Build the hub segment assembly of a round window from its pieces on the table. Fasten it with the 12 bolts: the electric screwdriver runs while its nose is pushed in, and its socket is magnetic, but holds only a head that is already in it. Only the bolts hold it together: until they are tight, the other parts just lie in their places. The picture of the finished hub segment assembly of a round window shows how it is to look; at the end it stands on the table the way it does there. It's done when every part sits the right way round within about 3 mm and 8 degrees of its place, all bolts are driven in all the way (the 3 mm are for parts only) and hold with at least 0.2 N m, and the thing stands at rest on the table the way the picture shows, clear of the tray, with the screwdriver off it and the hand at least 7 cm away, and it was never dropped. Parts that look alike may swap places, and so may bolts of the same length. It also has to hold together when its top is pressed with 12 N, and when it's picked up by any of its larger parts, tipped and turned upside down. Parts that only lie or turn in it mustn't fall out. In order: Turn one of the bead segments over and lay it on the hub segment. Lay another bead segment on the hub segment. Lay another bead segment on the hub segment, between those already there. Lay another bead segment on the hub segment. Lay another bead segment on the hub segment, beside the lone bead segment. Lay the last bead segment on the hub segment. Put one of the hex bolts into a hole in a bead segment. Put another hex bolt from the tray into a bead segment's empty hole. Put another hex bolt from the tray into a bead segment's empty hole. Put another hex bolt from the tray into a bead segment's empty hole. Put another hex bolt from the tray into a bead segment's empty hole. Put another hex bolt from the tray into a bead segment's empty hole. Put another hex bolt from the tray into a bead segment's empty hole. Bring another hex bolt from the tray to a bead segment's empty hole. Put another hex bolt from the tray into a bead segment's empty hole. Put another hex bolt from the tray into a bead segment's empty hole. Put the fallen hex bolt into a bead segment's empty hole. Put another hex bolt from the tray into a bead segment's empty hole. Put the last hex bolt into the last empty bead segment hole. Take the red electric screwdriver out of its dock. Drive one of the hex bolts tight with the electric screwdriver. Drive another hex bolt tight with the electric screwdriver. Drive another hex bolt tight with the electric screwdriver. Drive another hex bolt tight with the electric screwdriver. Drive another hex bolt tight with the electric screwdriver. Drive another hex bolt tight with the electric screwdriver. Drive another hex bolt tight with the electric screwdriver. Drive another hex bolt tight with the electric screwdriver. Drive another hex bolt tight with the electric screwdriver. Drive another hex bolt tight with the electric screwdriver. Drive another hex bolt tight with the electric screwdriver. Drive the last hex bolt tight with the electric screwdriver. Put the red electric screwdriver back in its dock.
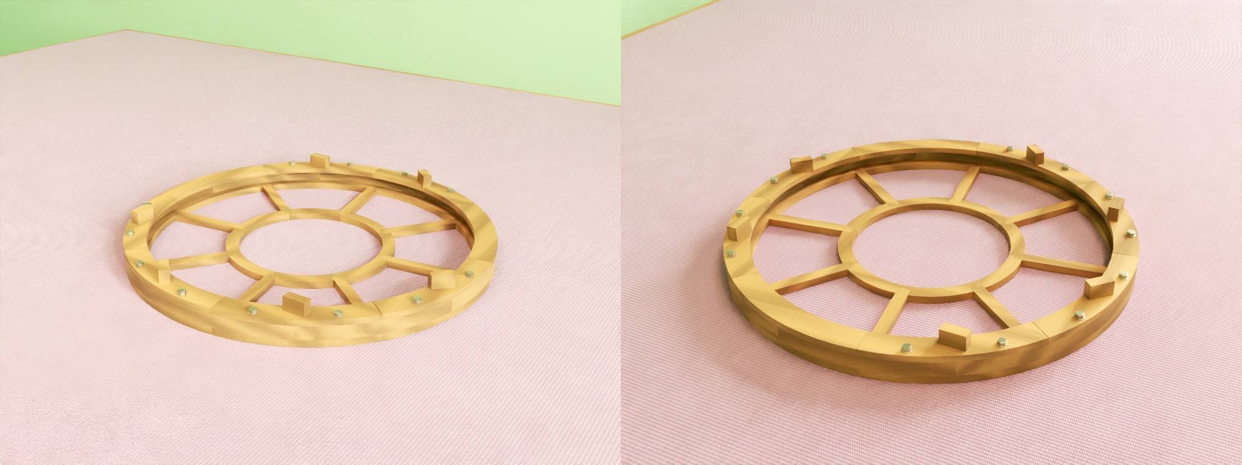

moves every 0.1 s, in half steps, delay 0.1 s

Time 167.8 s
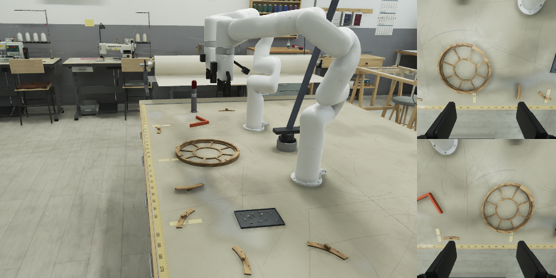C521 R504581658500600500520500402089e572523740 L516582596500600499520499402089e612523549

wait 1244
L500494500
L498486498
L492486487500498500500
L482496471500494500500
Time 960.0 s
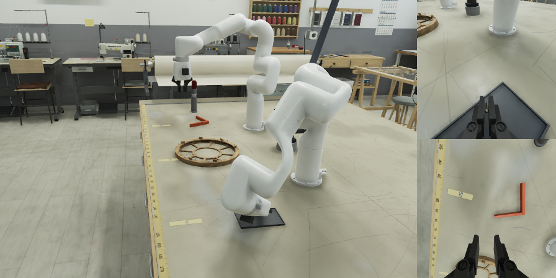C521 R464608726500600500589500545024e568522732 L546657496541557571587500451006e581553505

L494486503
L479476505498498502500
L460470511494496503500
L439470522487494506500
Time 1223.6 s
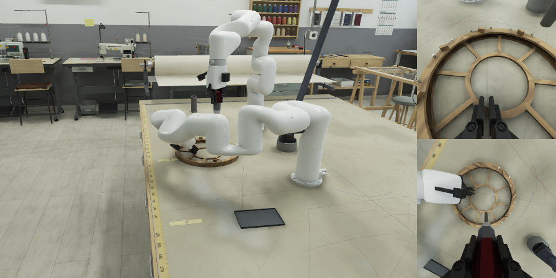C521 R511597620500600501560499580032e563522711 L486656621553570547566500425007e537593528

R479524404498478500500
R478526406498478500500
R477530416500480502500
R483530431500484502500
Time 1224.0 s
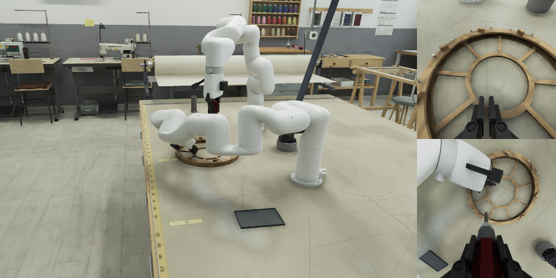C521 R506602599501600500546499589032e545530698 L486656621553570547566500425007e537593528

R485530449500488500500
R490522472
R494518485498498500500
R499510494
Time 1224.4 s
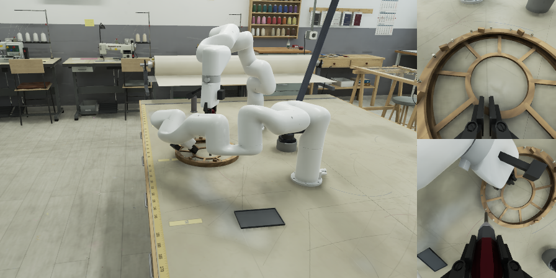C521 R503609588501600501538499592032e538538688 L486656621553570547566500425007e537593528

R500504500
hold
hold
hold
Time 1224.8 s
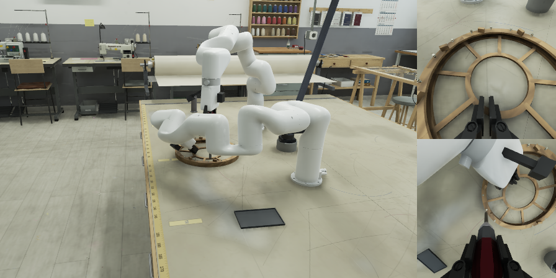C521 R503611587501600500538500592032e537538688 L486656621553570547566500425007e537593528

R498498500
hold
hold
hold
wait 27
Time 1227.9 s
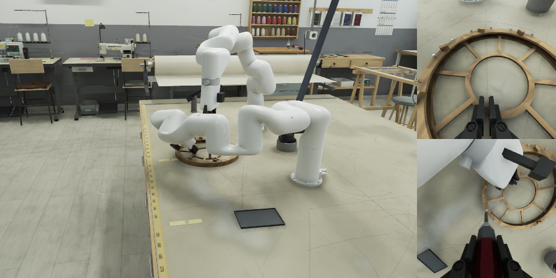C521 R503611587501600500538500592032e537538688 L486656621553570547566500425007e537593528

hold
hold
hold
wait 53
R497502504
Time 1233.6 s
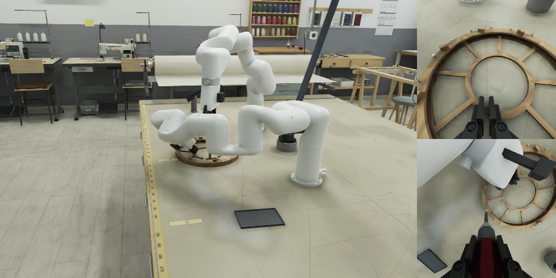C521 R503611587501600500538500592032e537538688 L486656621553570547566500425007e537593528

R493508505
R491510507
R493510505
R497510504
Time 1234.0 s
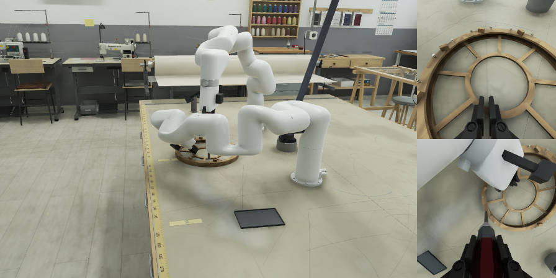C521 R502612588501600500538500592032e537538689 L486656621553570547566500425007e537593528

R500510502
R498510502
R498510500
R500510502
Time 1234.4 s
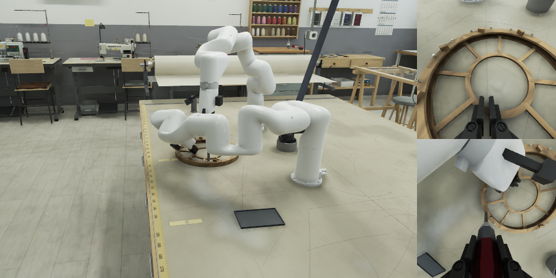C521 R502614589501600500538500592032e537538689 L486656621553570547566500425007e537593528

R502514502
R501514504
R501512506
R503512506
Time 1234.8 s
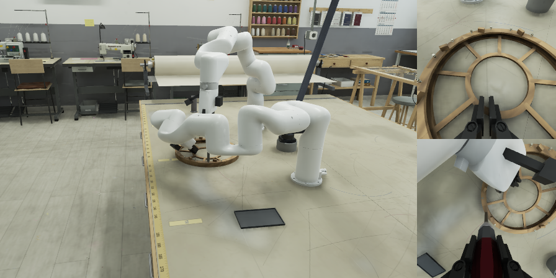C521 R502615589500600499538501592032e537538689 L486656621553570547566500425007e537593528

R501510504
R501514504
R501514504
R501514504
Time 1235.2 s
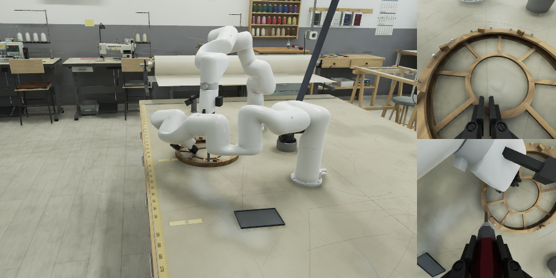C521 R502615589500600499538501592032e537537689 L486656621553570547566500425007e537593528

R501514504
R501516504
hold
hold
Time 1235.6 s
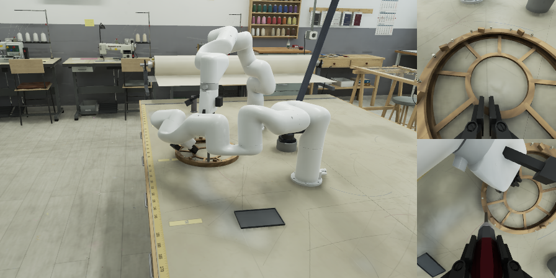C521 R502616589500600499538501592032e537537689 L486656621553570547566500425007e537593528

R501516504
hold
hold
R501516504
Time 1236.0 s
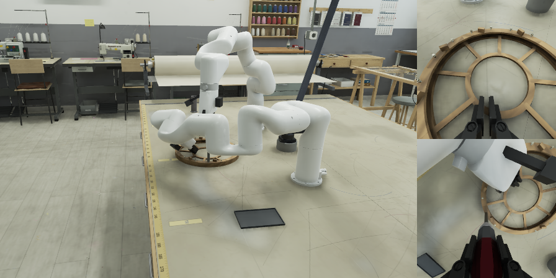C521 R502616589500600499538501592032e537538689 L486656621553570547566500425007e537593528

hold
hold
hold
R501516506
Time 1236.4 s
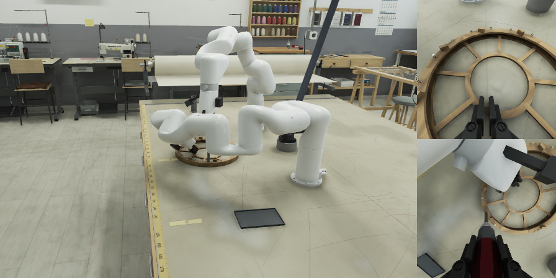C521 R502616589500600499538501592032e537538689 L486656621553570547566500425007e537593528

hold
hold
R501516504
hold
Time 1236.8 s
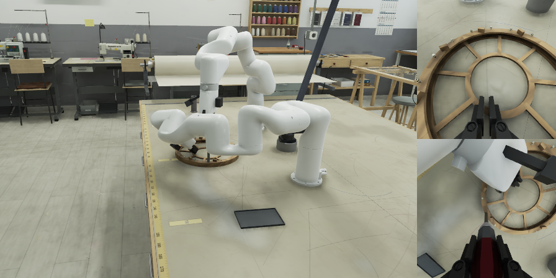C521 R502616589500600498538501592032e537537689 L486656621553570547566500425007e537593528

hold
hold
hold
hold
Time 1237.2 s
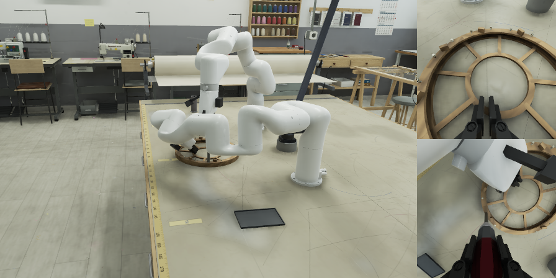C521 R502616589500600499538501592032e537538689 L486656621553570547566500425007e537593528

R501516504
hold
hold
R501516506
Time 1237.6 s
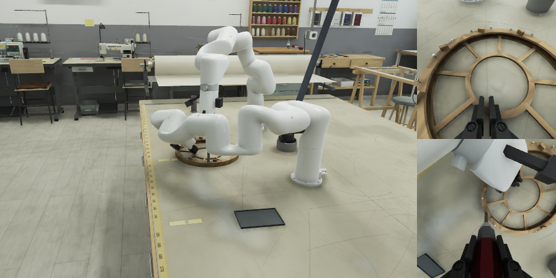C521 R502617589500600499538501592032e537538689 L486656621553570547566500425007e537593528

hold
hold
R501516504
hold
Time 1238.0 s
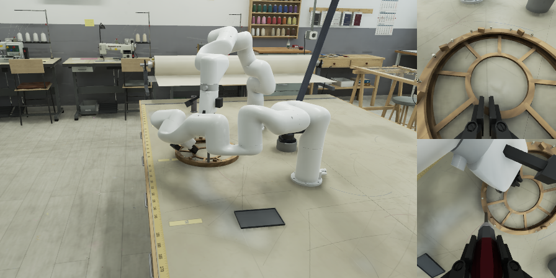C521 R502617589500600498538501592032e537537689 L486656621553570547566500425007e537593528

hold
hold
hold
R501516504
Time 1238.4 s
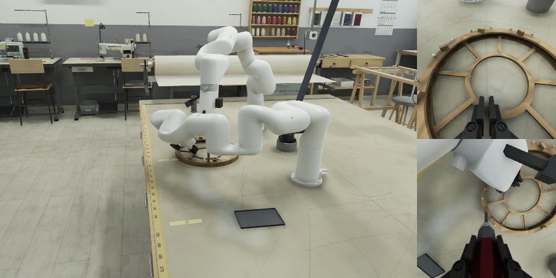C521 R502617589500600499538501592032e537538689 L486656621553570547566500425007e537593528

hold
hold
hold
Re556488473
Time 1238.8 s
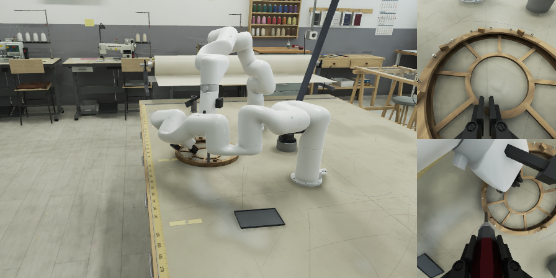C521 R502617589500600499537501593032e537538689 L486656621553570547566500425007e537593528

hold
hold
R499518506 L502516498
R499516506
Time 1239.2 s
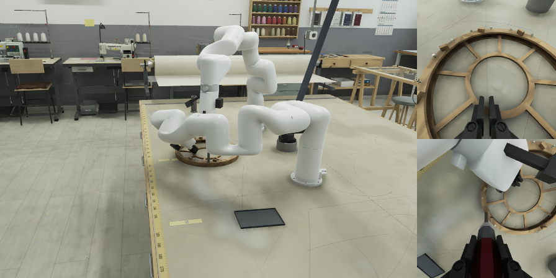C521 R502617589500600499538501593032e544536686 L486656621553570547566500425007e537593528

hold
hold
hold
hold
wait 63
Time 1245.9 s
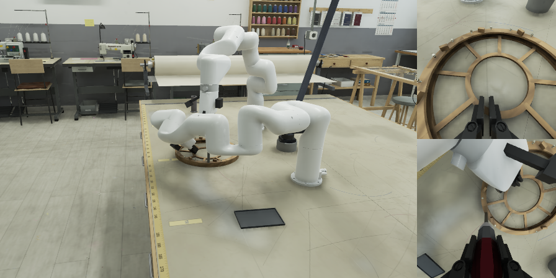C521 R502617589500600499538501593032e544536686 L486656621553570547566500425007e537593528

hold
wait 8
R499512504
R500508502
R500502502
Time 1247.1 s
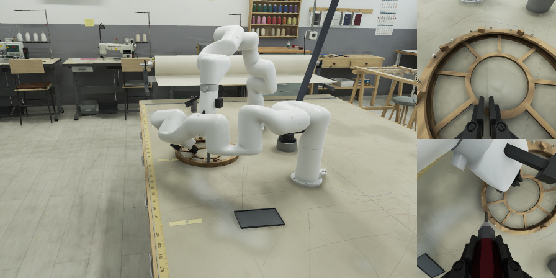C521 R502617589501600499538501593032e544536686 L486656621553570547566500425007e537593528

R500498500
R500486500
R504470501
R520458503502500502500
